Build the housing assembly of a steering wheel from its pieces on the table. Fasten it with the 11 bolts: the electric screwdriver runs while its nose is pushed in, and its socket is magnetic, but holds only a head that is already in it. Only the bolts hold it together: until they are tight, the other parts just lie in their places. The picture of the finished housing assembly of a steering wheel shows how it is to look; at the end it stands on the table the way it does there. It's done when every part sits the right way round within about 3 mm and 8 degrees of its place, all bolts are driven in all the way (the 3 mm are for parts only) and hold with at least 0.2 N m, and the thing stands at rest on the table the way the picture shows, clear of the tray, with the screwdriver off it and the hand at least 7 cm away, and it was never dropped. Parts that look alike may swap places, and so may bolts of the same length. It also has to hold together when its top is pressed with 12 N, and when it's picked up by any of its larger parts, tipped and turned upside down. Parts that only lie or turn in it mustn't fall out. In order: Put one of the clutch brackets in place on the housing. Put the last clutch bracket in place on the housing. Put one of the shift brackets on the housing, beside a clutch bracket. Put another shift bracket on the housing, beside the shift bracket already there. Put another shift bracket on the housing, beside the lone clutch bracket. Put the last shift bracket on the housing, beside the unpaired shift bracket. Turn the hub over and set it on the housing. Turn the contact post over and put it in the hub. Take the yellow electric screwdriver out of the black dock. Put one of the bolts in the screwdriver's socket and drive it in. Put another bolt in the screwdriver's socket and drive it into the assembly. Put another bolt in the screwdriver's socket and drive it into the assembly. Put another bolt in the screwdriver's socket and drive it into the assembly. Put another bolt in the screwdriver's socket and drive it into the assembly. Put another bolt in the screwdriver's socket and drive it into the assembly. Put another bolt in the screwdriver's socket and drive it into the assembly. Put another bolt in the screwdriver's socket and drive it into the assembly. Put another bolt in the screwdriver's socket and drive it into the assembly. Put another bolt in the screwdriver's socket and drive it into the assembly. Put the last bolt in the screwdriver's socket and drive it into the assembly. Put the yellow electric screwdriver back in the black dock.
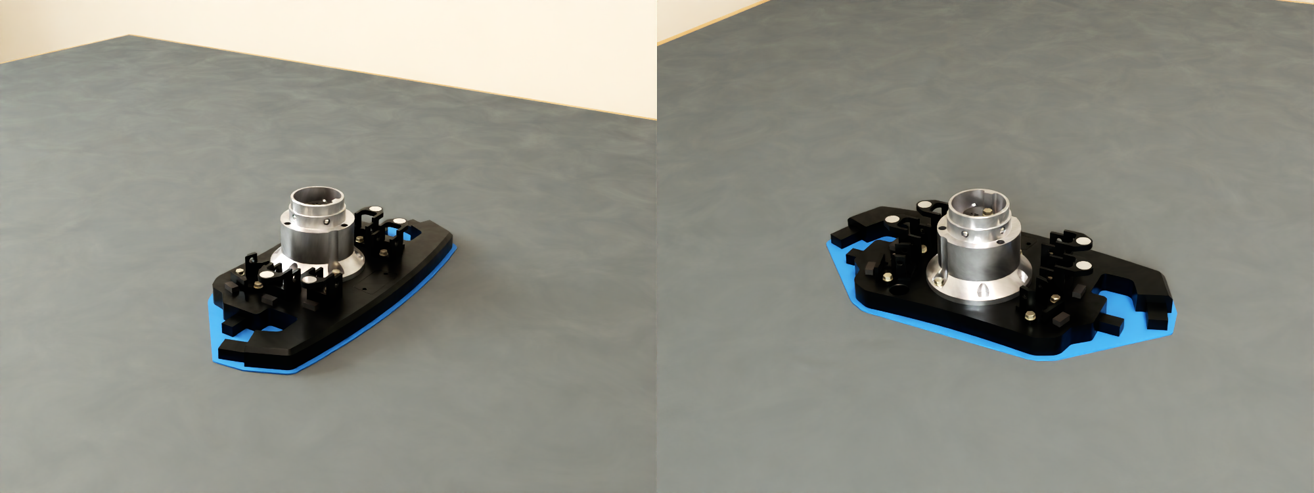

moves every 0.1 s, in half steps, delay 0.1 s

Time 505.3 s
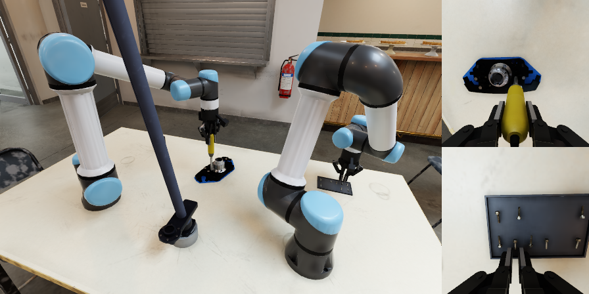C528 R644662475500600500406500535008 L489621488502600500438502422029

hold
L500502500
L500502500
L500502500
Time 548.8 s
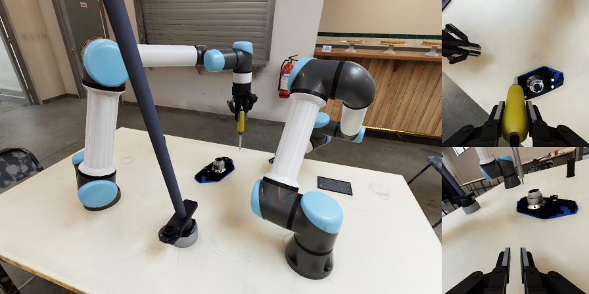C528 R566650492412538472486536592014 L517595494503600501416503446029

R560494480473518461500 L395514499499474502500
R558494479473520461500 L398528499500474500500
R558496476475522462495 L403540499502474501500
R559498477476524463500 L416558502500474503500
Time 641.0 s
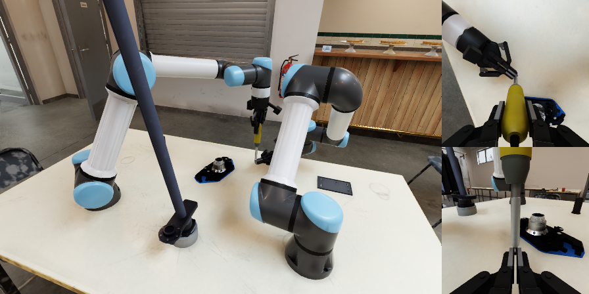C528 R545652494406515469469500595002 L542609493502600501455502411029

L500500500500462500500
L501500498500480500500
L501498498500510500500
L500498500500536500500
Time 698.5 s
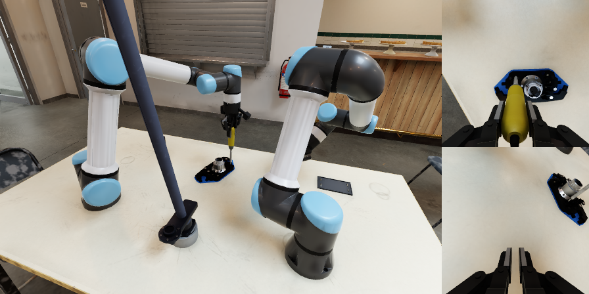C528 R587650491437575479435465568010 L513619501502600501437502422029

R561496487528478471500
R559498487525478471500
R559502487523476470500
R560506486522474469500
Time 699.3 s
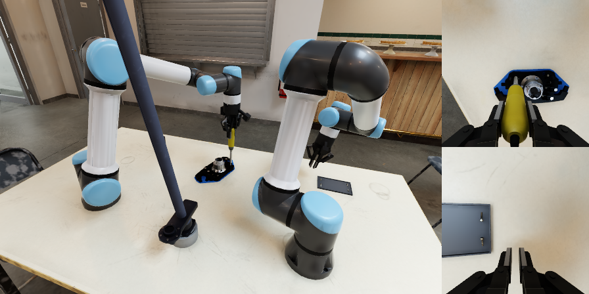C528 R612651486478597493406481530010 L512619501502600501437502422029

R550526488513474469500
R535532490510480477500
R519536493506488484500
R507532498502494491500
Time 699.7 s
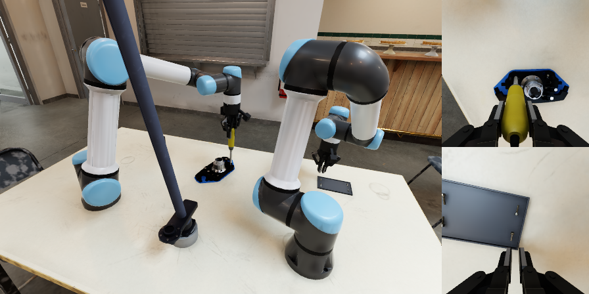C528 R622658484498600500401498512010 L512619501502600501437502422029

R500522500
R497512500
hold
R500500500
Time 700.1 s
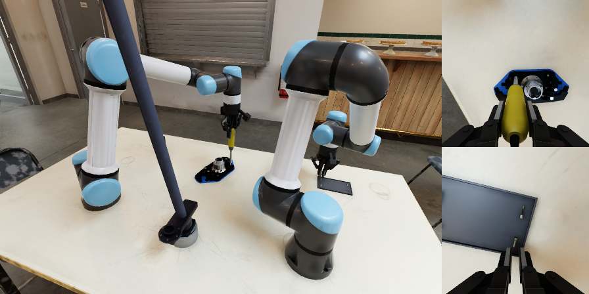C528 R622661484500600500401500511010 L512619501502600501437502422029

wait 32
L500502503
L500506506
L499508504
L500506500
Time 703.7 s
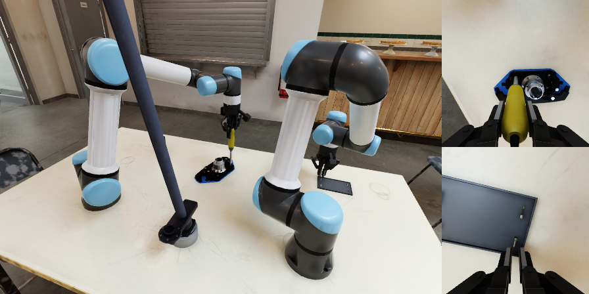C528 R622661484500600500401500511010 L512621502502600501437502422029

L500502500
hold
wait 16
L498498499
L500498497
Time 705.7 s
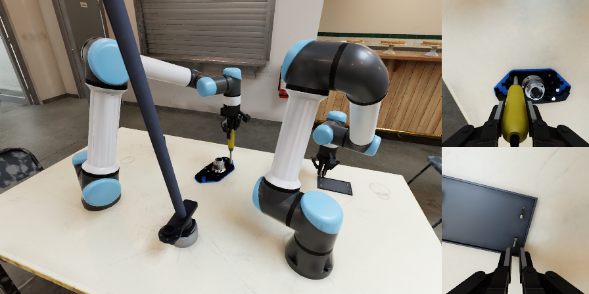C528 R622661484500600500401500511010 L512621502502600501437502422029

hold
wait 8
L500500500
L500502500
L500504500
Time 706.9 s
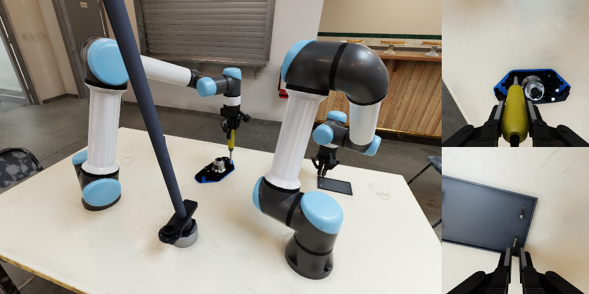C528 R622661484500600500401500511010 L512621502502600501437502422029

hold
L500502500
L500502500
L498504499
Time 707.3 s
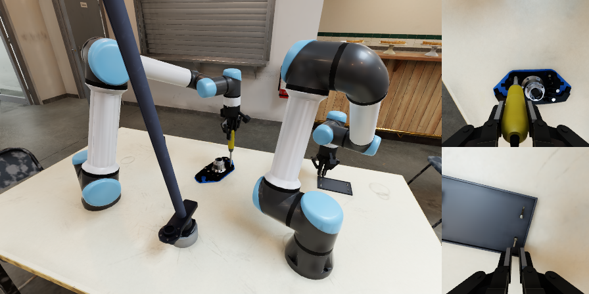C528 R622661484500600500401500511010 L512622502502600501437502422029

hold
L500502500
hold
hold
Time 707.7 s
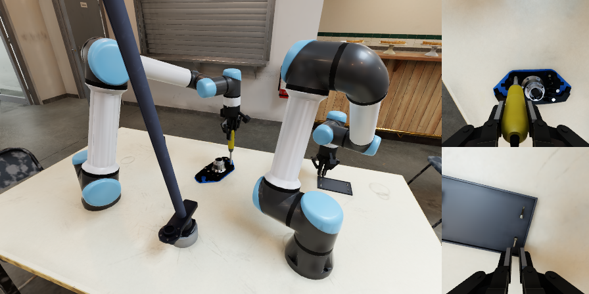C528 R622661484500600500401500511010 L512622502502600501437502422029

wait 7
L500496500
L499492502
L499490502
hold
hold
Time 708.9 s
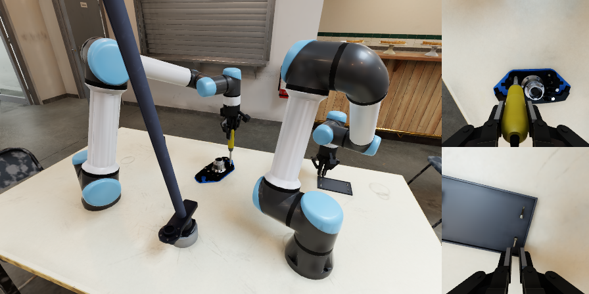C528 R622661484500600500401500511010 L512621502502600501437502422029

hold
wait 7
L501498498
hold
hold
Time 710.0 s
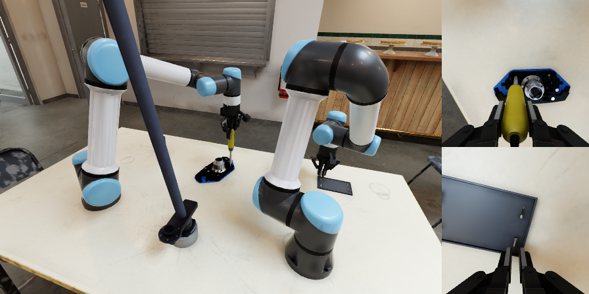C528 R622661484500600500401500511010 L512621502502600501437502422029

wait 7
L500500500
L500502500
hold
L500502500
hold
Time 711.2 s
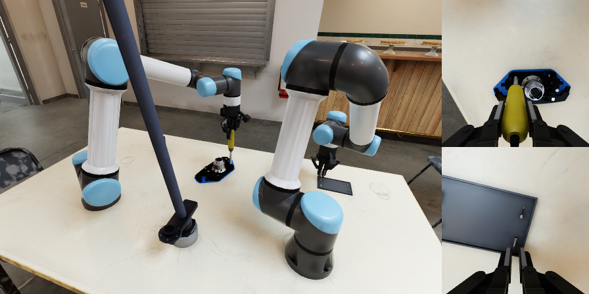C528 R622661484500600500401500511010 L512622502502600501437502422029

hold
L500500500
L500502500
L500502500
L500502500
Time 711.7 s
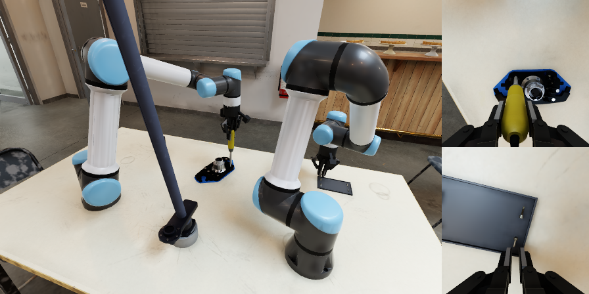C528 R622661484500600500401500511010 L512622502502600501437502422029

hold
hold
hold
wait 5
L500502500
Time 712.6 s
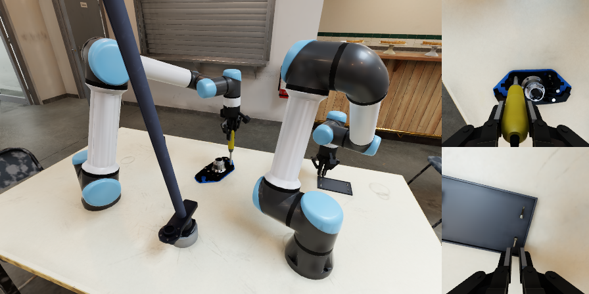C528 R622661484500600500401500511010 L512623502502600501437502422029

L500508500
L500512500
L500510500
L500510500
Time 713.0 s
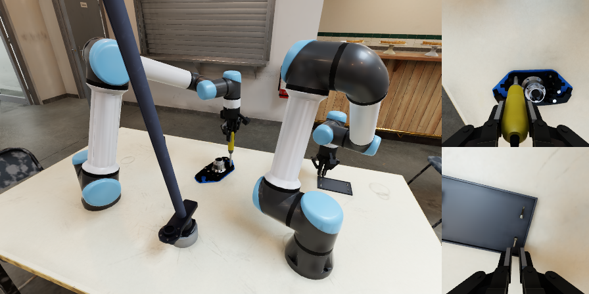C528 R622661484500600500401500511010 L512624502501600501437502422029

hold
hold
L500506500
hold
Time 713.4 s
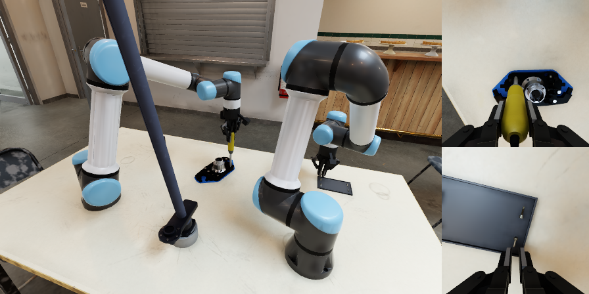C528 R622661484500600500401500511010 L512625502502600501437502422029

hold
hold
L500508500
hold
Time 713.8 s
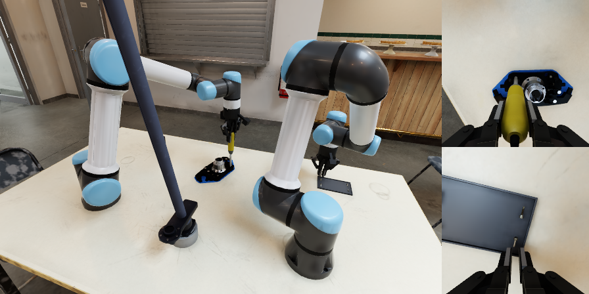C528 R622661484500600500401500511010 L512625502501600501437502422029

L500508500
L500508500
hold
L500508500
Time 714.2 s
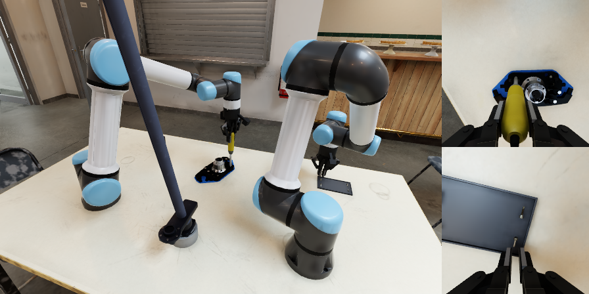C528 R622661484500600500401500511010 L512625502501600501437502422029

L500510500
hold
hold
hold
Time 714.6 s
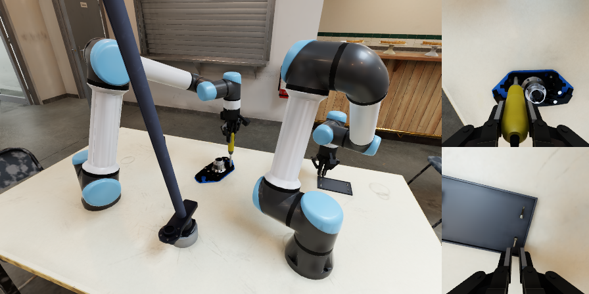C528 R622661484500600500401500511010 L512626502501600501437501422029

hold
L500510500
hold
hold
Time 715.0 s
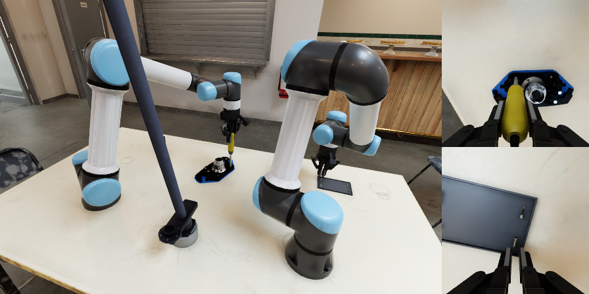C528 R622661484500600500401500511010 L512626502501600501437501422029

hold
hold
hold
hold
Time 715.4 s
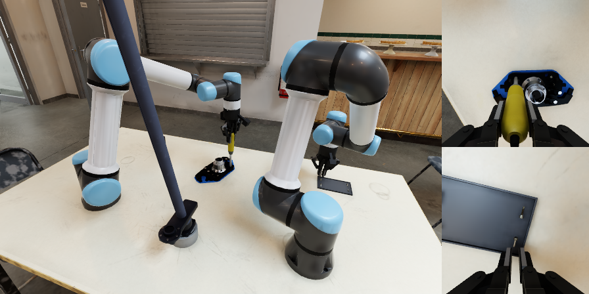C528 R622661484500600500401500511010 L512626502501600501437501422029

L498510499
hold
hold
hold
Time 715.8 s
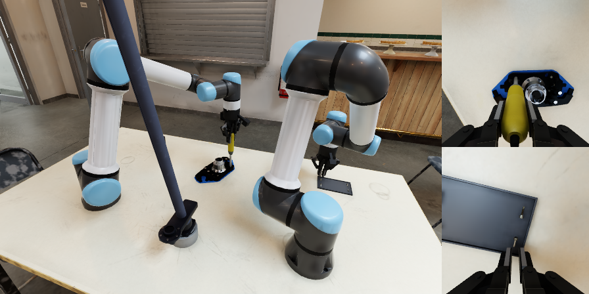C528 R622661484500600500401500511010 L512626502502600501437502422029

hold
L500510500
hold
hold
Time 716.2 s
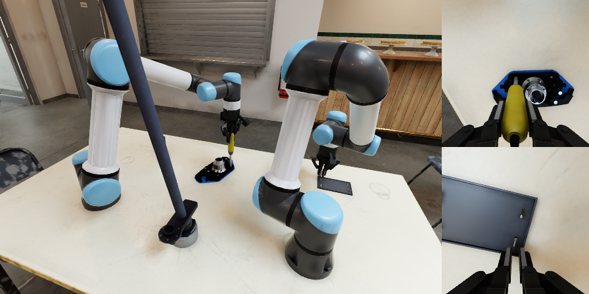C528 R622661484500600500401500511010 L512626502501600501437502422029

hold
hold
hold
hold
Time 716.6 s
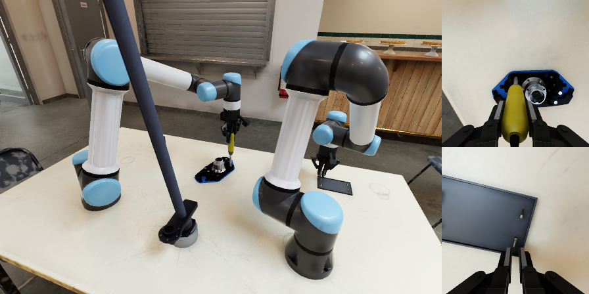C528 R622661484500600500401500511010 L512626502501600501437502422029

L500510500
hold
hold
hold
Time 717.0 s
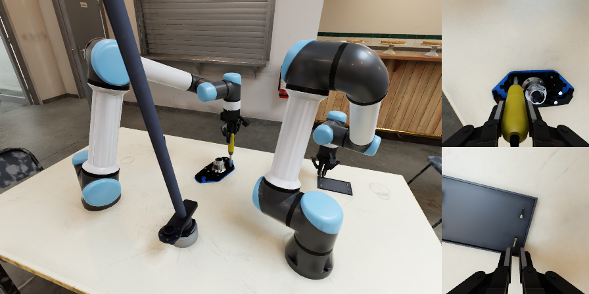C528 R622661484500600500401500511010 L512626502501600501437501422029

hold
hold
L498510499
hold
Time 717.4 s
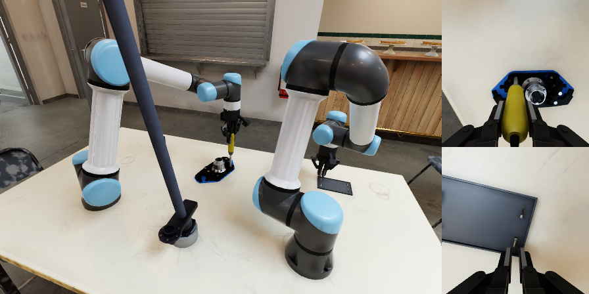C528 R622661484500600500401500511010 L512627502501600501437502422029

hold
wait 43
R500502500
R500504500
R500504500
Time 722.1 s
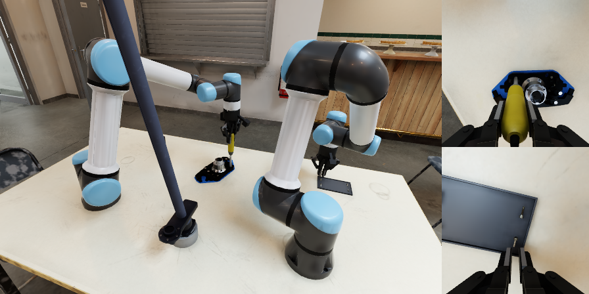C528 R622661484500600500401500511010 L512627502502600501437502422029

R500504500
R501506498
R501506498
R500506500
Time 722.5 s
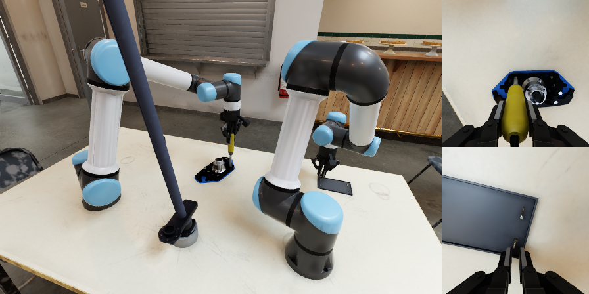C528 R622663483500600500401500511010 L512627502502600501437502422029

R500506500
hold
R501504498
R500506500
